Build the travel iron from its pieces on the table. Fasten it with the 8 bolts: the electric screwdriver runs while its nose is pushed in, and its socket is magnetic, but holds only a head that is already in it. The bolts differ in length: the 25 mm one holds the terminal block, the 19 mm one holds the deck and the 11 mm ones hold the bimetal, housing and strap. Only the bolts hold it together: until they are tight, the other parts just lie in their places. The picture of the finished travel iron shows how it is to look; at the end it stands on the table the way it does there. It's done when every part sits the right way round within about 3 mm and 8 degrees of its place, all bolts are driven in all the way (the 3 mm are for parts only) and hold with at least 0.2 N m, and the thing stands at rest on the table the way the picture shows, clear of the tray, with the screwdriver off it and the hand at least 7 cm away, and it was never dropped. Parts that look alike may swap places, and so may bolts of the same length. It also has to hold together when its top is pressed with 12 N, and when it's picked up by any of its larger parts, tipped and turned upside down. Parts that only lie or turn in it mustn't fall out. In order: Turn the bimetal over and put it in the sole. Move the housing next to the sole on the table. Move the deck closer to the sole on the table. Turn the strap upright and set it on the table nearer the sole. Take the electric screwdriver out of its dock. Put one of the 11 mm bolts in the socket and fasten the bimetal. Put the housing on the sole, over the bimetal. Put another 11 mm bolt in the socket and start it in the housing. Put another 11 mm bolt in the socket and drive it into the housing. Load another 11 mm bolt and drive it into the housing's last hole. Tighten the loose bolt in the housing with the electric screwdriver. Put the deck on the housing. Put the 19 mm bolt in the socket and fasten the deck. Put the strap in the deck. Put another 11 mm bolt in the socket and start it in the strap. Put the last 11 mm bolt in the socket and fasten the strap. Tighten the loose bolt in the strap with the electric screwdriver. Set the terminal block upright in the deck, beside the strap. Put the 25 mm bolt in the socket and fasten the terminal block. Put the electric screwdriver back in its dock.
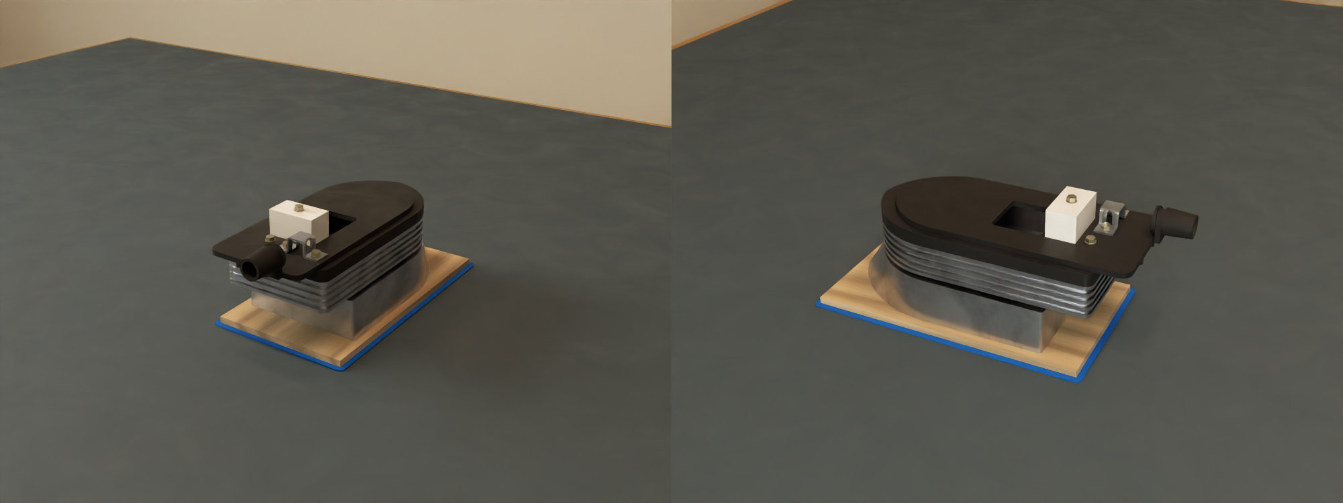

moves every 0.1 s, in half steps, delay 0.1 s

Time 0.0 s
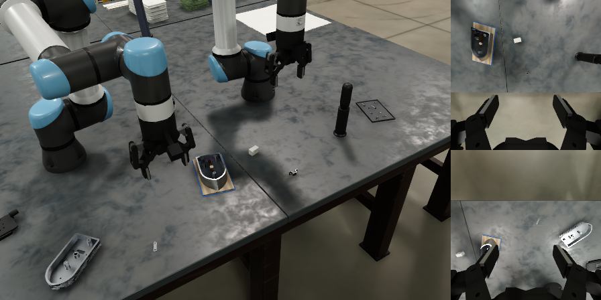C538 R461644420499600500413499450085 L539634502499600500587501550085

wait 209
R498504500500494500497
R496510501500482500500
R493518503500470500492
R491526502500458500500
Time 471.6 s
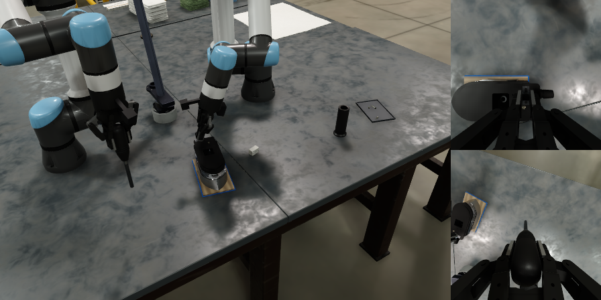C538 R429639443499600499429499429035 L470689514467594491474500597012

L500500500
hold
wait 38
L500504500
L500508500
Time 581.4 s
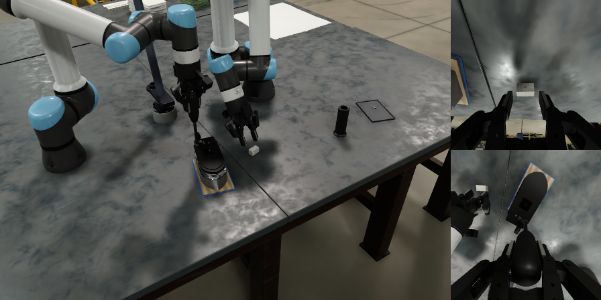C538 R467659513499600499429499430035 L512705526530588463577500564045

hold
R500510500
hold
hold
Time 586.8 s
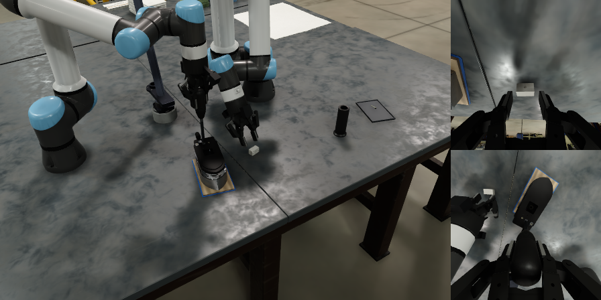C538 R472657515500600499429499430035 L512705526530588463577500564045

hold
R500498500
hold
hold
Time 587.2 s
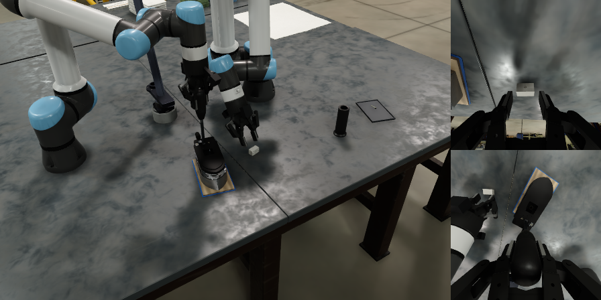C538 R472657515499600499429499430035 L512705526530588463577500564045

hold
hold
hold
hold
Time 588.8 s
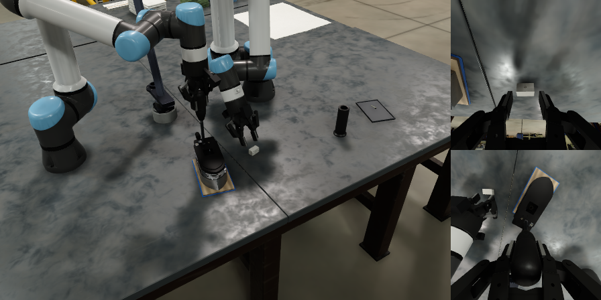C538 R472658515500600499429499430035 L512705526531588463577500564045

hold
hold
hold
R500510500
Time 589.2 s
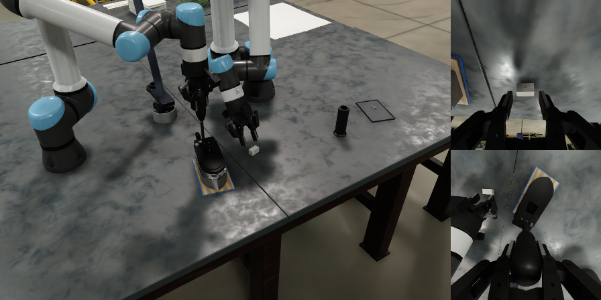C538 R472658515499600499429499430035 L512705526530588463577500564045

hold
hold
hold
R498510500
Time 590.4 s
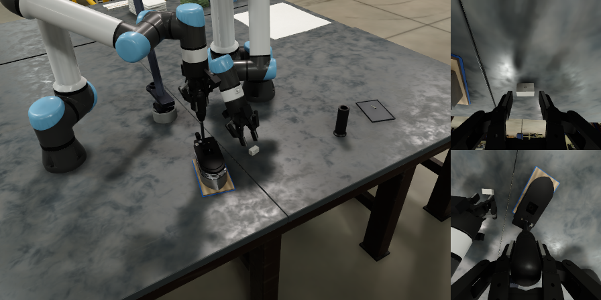C538 R472659515499600499429499430035 L512705526531588463577500564045

hold
R500510500
hold
hold
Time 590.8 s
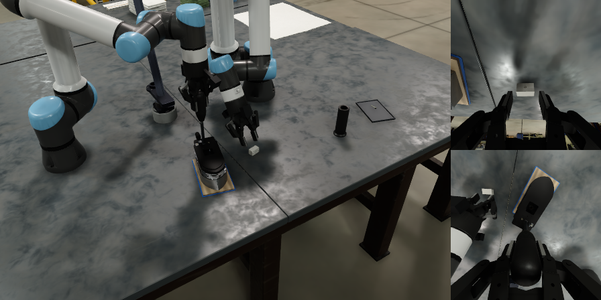C538 R472659515499600499429499430035 L512705526531588463577500564045

hold
hold
hold
hold
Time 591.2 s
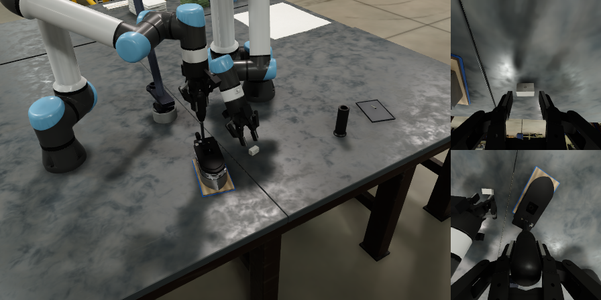C538 R472659515499600499429499430035 L512705526530588463577500564045

hold
hold
hold
hold
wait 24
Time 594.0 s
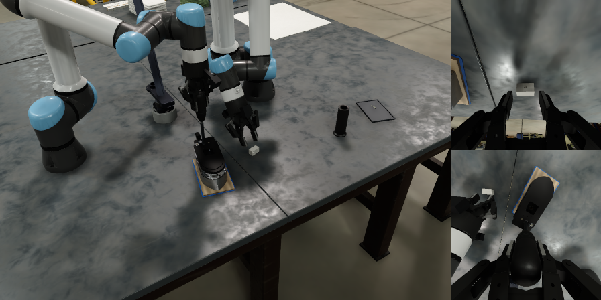C538 R472659515499600499429499430035 L512705526531588463577500564045

hold
hold
hold
hold
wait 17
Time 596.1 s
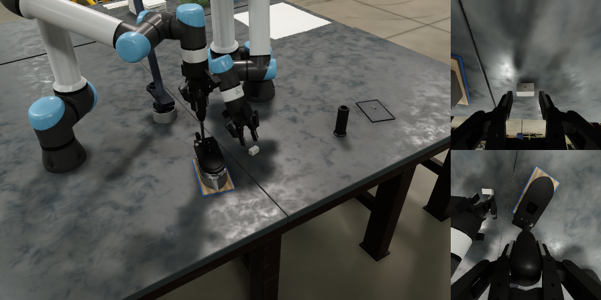C538 R472659515499600499429499430035 L512705526531588463577500564045

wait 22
R498500502
R498490502
R499480504
R500468502
R490452488
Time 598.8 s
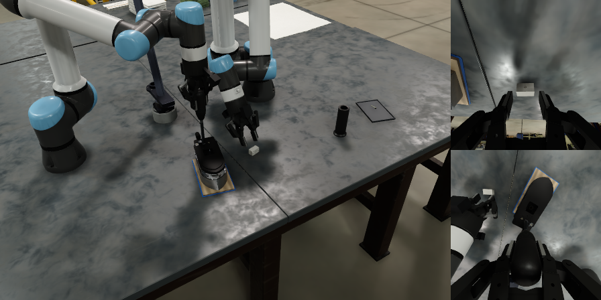C538 R472657515500600499429499430035 L512705526530588463577500564045

R480448471
R465458447
R454476422
R450488413
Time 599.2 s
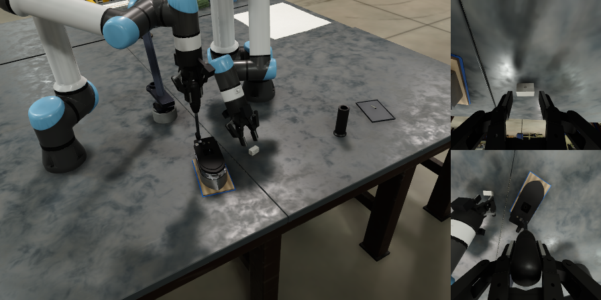C538 R468647509500600499429499430035 L512705526530588463577500564045

R448490413
R448490411
R448488411
R448484411
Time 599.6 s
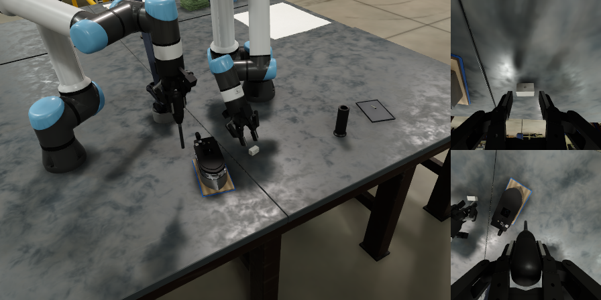C538 R457645490500600500429500430035 L512705526530588463577500564045

R454480414
R452484411
R447488408
R444490410 L501508496500498500500
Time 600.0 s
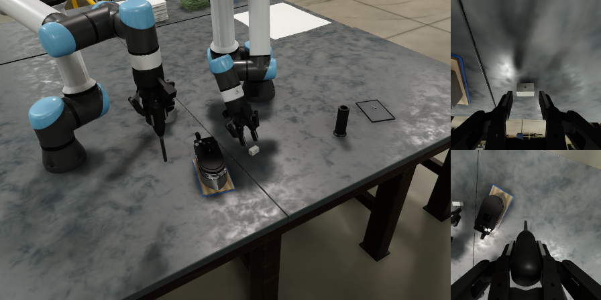C538 R446642470500600500429500430035 L512705526530588463577500564045

R446490410 L504518491500494500500
R450490419 L507520489500494500500
R456492431 L508516492
R467492447 L506512491500498500500
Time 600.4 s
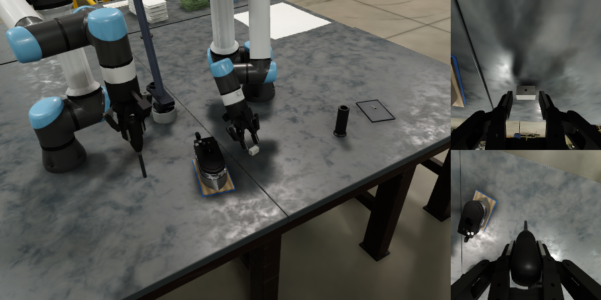C538 R434640451500600500429500430035 L513708525531588464575500566045

R478496462 L506512493
R488498479 L503506495
L500502498
R500498500
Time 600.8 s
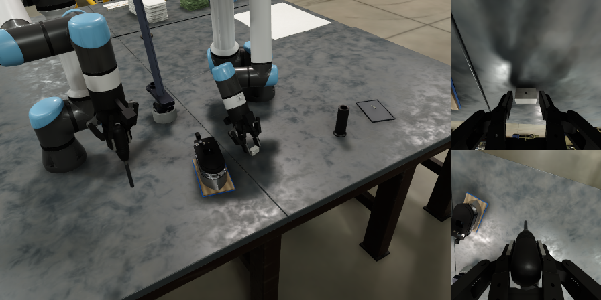C538 R429639443500600500429500430035 L514710523532588465574500567045

hold
L500500500500500500460
R500498500 L500500500500500500460
L500500500500500500460
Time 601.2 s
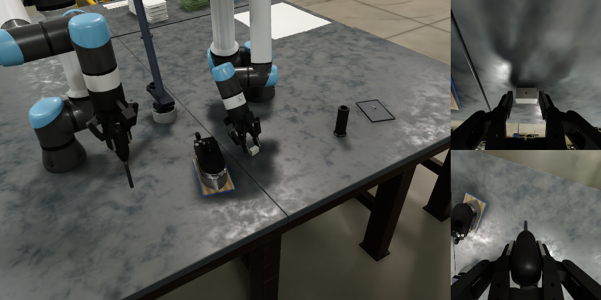C538 R429639443499600499429499430035 L514710523532588465574500567033

L500500500500500500490
L500500500500500500490
L500500500498500500490
hold
hold
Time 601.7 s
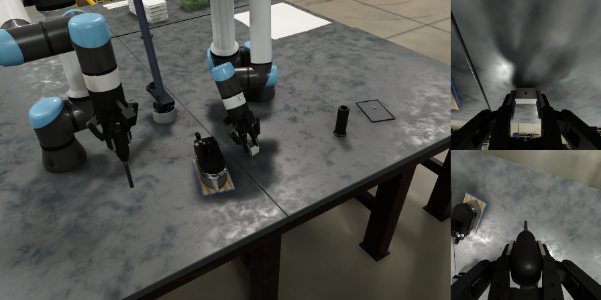C538 R429639443499600499429499430035 L514710523532588464574500567034

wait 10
L500496500
L500482498502500500500
L498466498504502501500
L490458492515504505500
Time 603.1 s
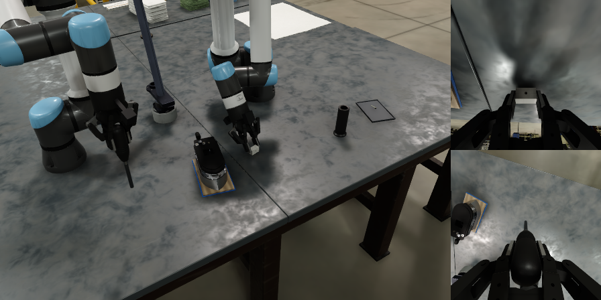C538 R429639443499600499429499430035 L514708523532588464574500567034

L479456485529506508500
L466462478542508513500
L457466474549510519500
L455470472551510522500
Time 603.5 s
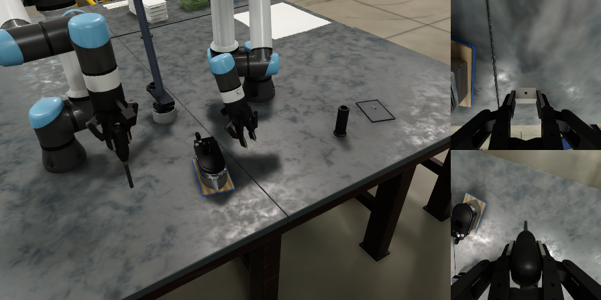C538 R429639442499600499429499430035 L510700520526595481577492563034

L455470472552510524500
L457472472552512524500
L459470472552512526500
L457470472551510528500
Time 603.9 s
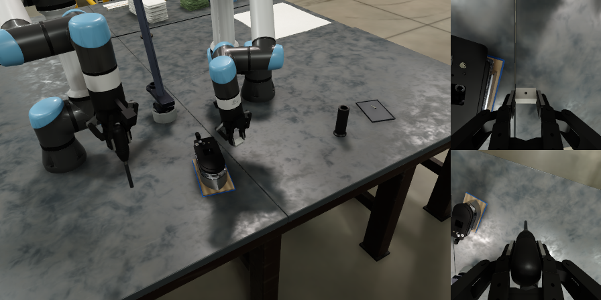C538 R429639443499600499429499430035 L500693514510598516584483551034

L457472472549510527500
L457474472549510529500
L455474472550508532500
L455472472550506532500
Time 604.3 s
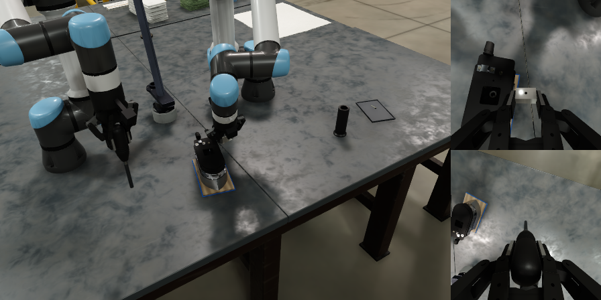C538 R429639443499600499429499430035 L491686508494586550592485537034

L456472470550506532500
L461478471544506530500
L468492477539504527500
L479518483528502521500
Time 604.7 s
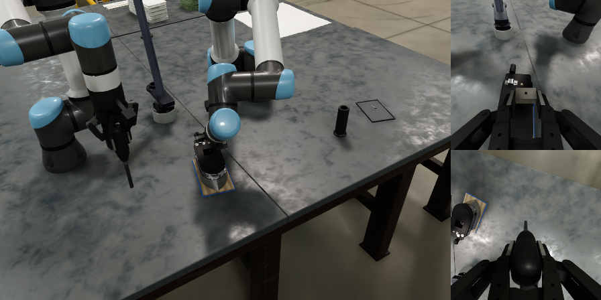C538 R429639443499600499429499430035 L481680502481562576596495529034

L486542489518500512500
L495548495
L500538498502500502500
L502522500
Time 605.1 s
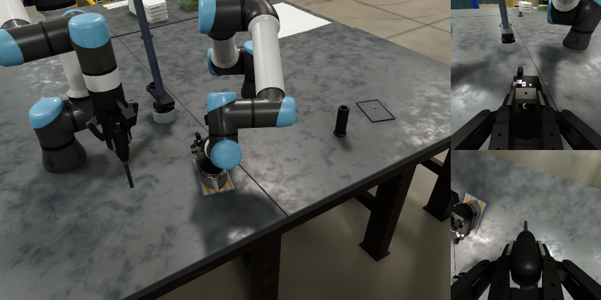C538 R429639443499600499429499430035 L478686499476548584596500528034

hold
hold
hold
hold
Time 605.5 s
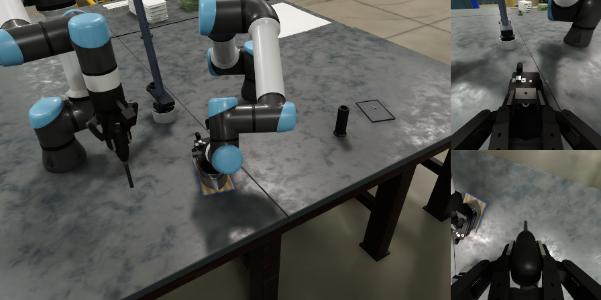C538 R429639443499600499429499430035 L478689499476548584596501527034

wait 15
L496502509
L492504525
L489504532
L489504530
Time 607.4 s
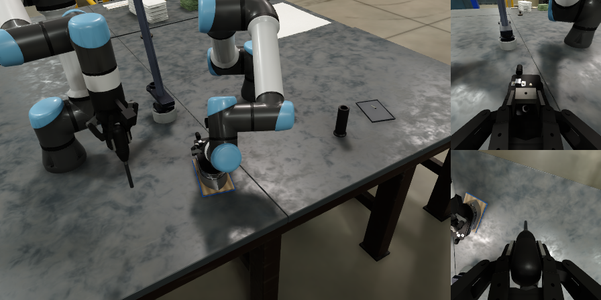C538 R429639443499600499429499430035 L477689504475548584596501528034

L493506523
L497510512
L499508506
hold
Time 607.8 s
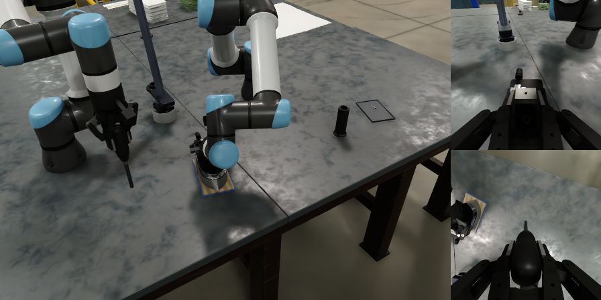C538 R429639443499600499429499430035 L476691507475548584596501528034

hold
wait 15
L500502500
L500506500502502500500
L500508502
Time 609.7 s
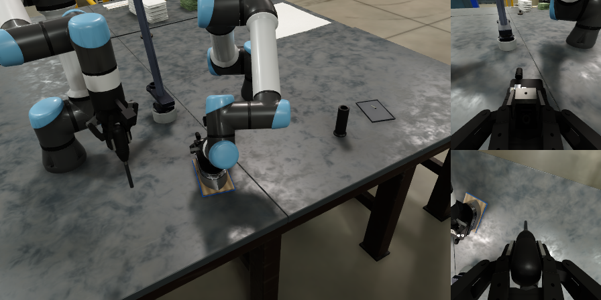C538 R429639443499600499429499430035 L476691507476548584596501527034

L500506502
L500504500
L500506500
L500506502
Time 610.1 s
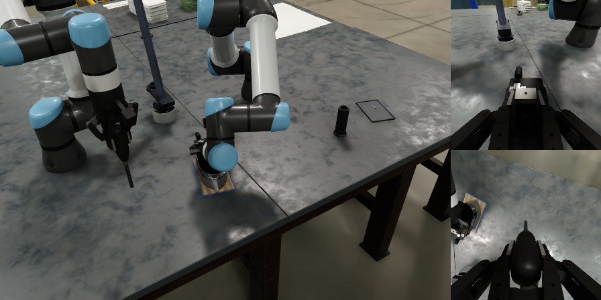C538 R429639443499600499429499430035 L476693507476548585596501527034

L500506502
L500500500
hold
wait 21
L500502502500500500514
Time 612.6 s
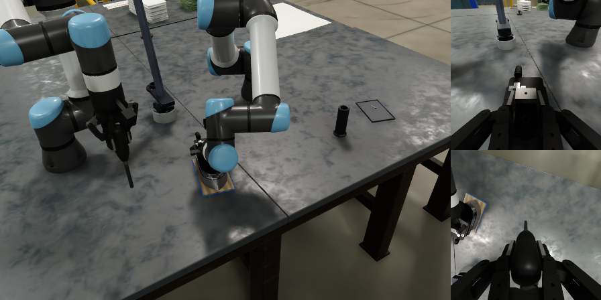C538 R429639443499600499429499430035 L476693507476548585596501527034

L500502502500500500508
hold
hold
hold
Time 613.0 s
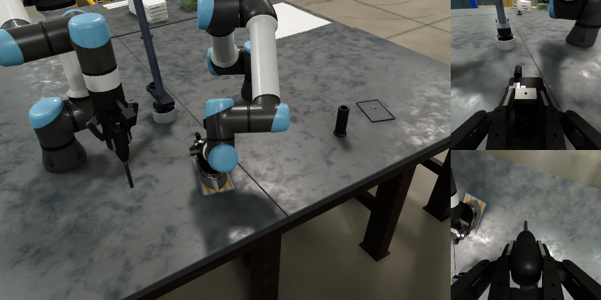C538 R429639443499600499429499430035 L476694508476548585596501527042

hold
L500496498
L505486489
L506474481
L505472479
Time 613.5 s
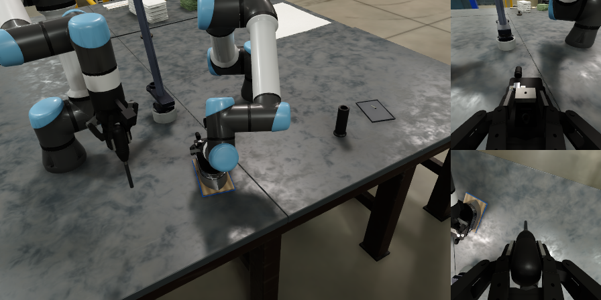C538 R429639443499600499429499430035 L476692506476548585596501527042

L504474482
L502486490
hold
hold
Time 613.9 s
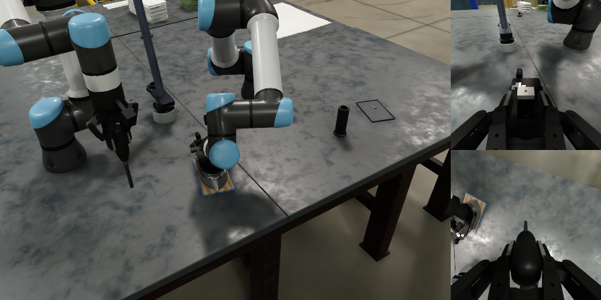C538 R429639443499600499429499430035 L477687503476548584596501527042

hold
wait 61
L500498500
R512496511500506500500 L502484500
R528494523500514500500 L506464501
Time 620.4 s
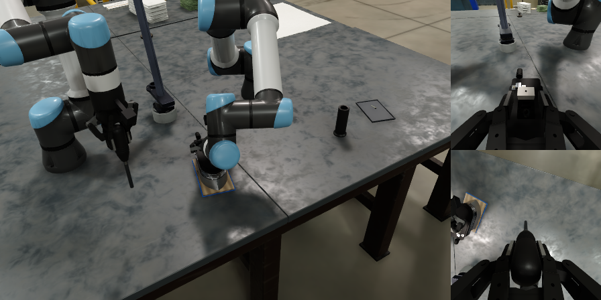C538 R429639443499600499429499430035 L477687503476548585596501527042

R545490537500522500500 L525456510492506508500
R557490550500528500500 L547460521485512519500
R565488558500534500500 L564468533481516522500
R568490560500538498500 L575478541480516518500
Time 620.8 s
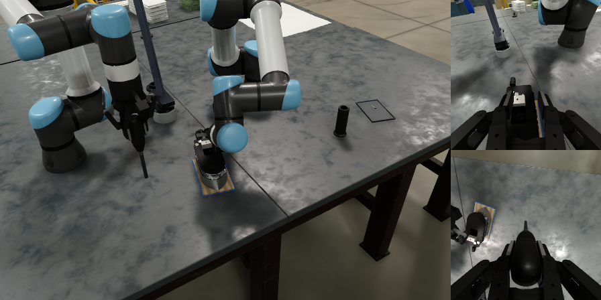C538 R439637452498600499417498444035 L484678506476552582597512521042

R572488563500538498500 L584484545481506504500
R568488560502538498500 L587492544487492485500
R570486561502538498500 L582496539493480468500
R573488566500538498500 L572500535497470456500
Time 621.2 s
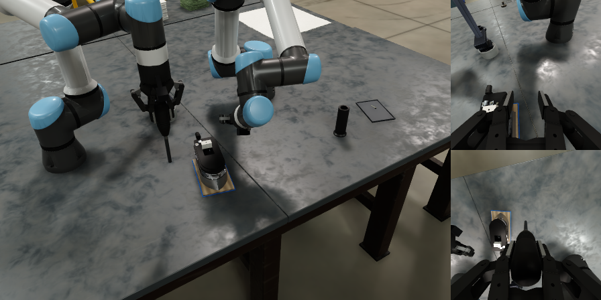C538 R455635465499600500404499472035 L502675516478561576597512519042

R574488564500538500500 L564500533498464454500
R576488562500540500500 L564498533498462454500
R579486561502540498500 L564498533500462455500
R581482561502538498500 L562500532500460455500
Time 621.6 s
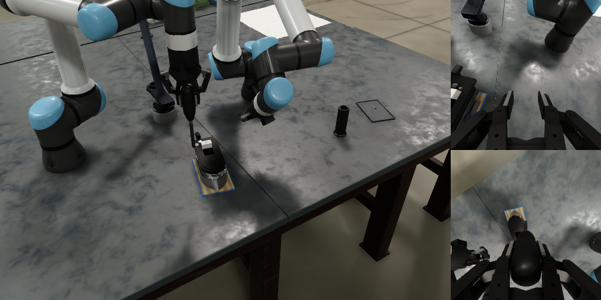C538 R474632481498600499400498505035 L519675524480570569584477548042

R579482559500538498500 L562500532499460457500
R576484556500538498500 L562500534499460459500
R575486558500538498500 L562502532499458459500
R572486561500538500500 L561504530499456459500
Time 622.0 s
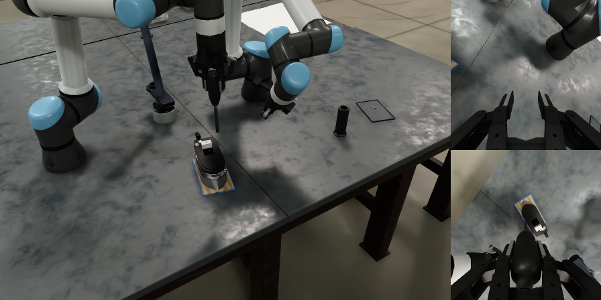C538 R489629492499600499405499530035 L531675531481575563559457569042

R565488556500534500500 L561504530499456461500
R556488543502530498500 L559502530498456463500
R544490534502524498500 L560500534498456463500
R531492525500516500500 L559498538498456465500
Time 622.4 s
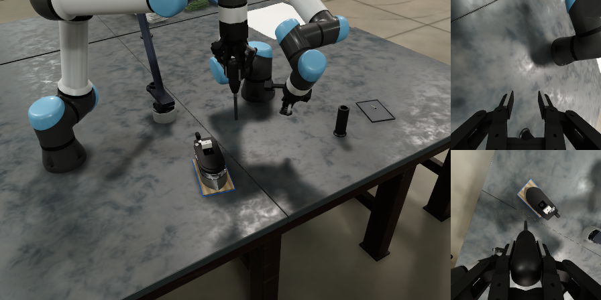C538 R502627504499600500415499553035 L544676538483581556517446582042

R517496514500508500500 L559498538497454467500
L562500536497452467500
L564502533497452467500
L567502531497452469500
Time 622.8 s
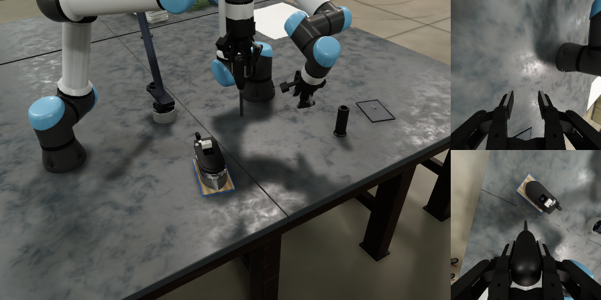C538 R506626507499600500418499557035 L558676547485586549473449581042

L567500531497452469500
R500498500 L563500530496452470500
L561500530496450472500
L561498530494450472500
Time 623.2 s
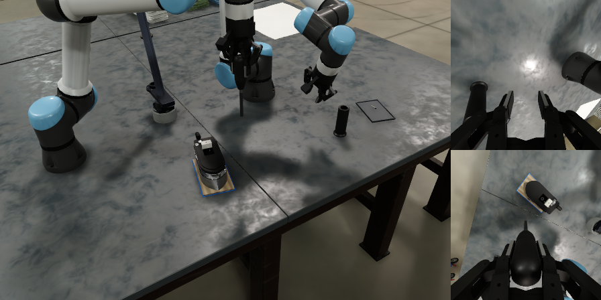C538 R506626507499600500418499557035 L572676554487590541435461565042

L562500532494448472500
L562500532495448474500
L564500535495448476500
L562498534495448478500
